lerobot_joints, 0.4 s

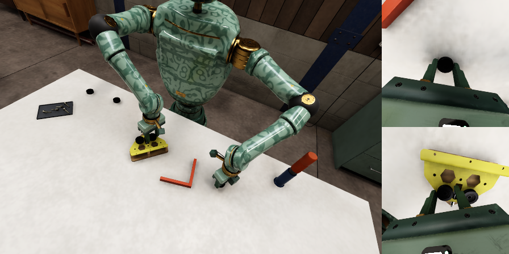R joints 114 -3 -131 92 -90 58 -4, 446 15 41, 0 0 -100, 96 -29 0, 43. L joints 96 63 -113 97 -117 74 -105, 475 382 13, 0 0 -100, -87 50 0, 37. Torso joints 263. Base. Camera 852 313 711, -63 -19 -75, -44 89 14
{"right_j1.pos": 113.5, "right_j2.pos": -2.5, "right_j3.pos": -130.7, "right_j4.pos": 92.2, "right_j5.pos": -90.4, "right_j6.pos": 57.7, "right_j7.pos": -4.5, "right_grip.pos": 39, "left_j1.pos": 95.8, "left_j2.pos": 63.0, "left_j3.pos": -113.1, "left_j4.pos": 97.2, "left_j5.pos": -117.1, "left_j6.pos": 74.3, "left_j7.pos": -104.6, "left_grip.pos": 34, "t1.pos": 262.5, "forward.pos": 0.0, "left.pos": 0.0, "turn_left.pos": 0.0}

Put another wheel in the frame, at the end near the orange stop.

{"right_j1.pos": 116.4, "right_j2.pos": -1.2, "right_j3.pos": -129.2, "right_j4.pos": 94.5, "right_j5.pos": -89.6, "right_j6.pos": 58.9, "right_j7.pos": -5.1, "right_grip.pos": 39, "left_j1.pos": 98.9, "left_j2.pos": 64.5, "left_j3.pos": -112.7, "left_j4.pos": 99.5, "left_j5.pos": -117.0, "left_j6.pos": 77.9, "left_j7.pos": -105.5, "left_grip.pos": 23, "t1.pos": 262.6, "forward.pos": 0.0, "left.pos": -0.1, "turn_left.pos": 0.0}
